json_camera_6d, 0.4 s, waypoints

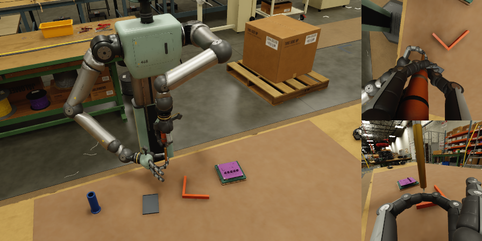R -61 217 1517, 97 14 -22, -26 59 -77, 0, tips 0 -7 128, 23 93 137, 0 5 130, -23 92 137. L -75 101 1427, -1 78 63, 53 54 -66, 22, tips 0 18 145, 23 7 143, 0 -22 147, -23 7 142. Base. Camera 1190, -5 -81 -59
{"right": {"position": [-0.061, 0.217, 1.517], "rotation": [-0.017, -0.796, -0.605, -0.261, 0.587, -0.766], "gripper": 0.000, "thumb": [0.000, -0.007, 0.128], "index": [0.023, 0.093, 0.137], "middle": [0.000, 0.005, 0.130], "ring": [-0.023, 0.092, 0.137]}, "left": {"position": [-0.075, 0.101, 1.427], "rotation": [0.851, -0.321, 0.416, 0.526, 0.540, -0.658], "gripper": 0.022, "thumb": [0.000, 0.018, 0.145], "index": [0.023, 0.007, 0.143], "middle": [0.000, -0.022, 0.147], "ring": [-0.023, 0.007, 0.142]}, "base": [0.000, 0.000, 0.000]}

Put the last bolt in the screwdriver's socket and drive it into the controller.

{"right": {"position": [-0.084, 0.211, 1.519], "rotation": [-0.017, -0.797, -0.604, -0.261, 0.587, -0.766], "gripper": 0.000, "thumb": [0.000, -0.009, 0.129], "index": [0.023, 0.093, 0.136], "middle": [0.000, 0.006, 0.130], "ring": [-0.023, 0.094, 0.136]}, "left": {"position": [-0.055, 0.089, 1.424], "rotation": [0.851, -0.321, 0.416, 0.525, 0.540, -0.658], "gripper": 0.007, "thumb": [0.000, -0.002, 0.136], "index": [0.023, 0.010, 0.141], "middle": [0.000, 0.008, 0.134], "ring": [-0.023, 0.006, 0.142]}, "base": [0.000, 0.000, 0.000]}
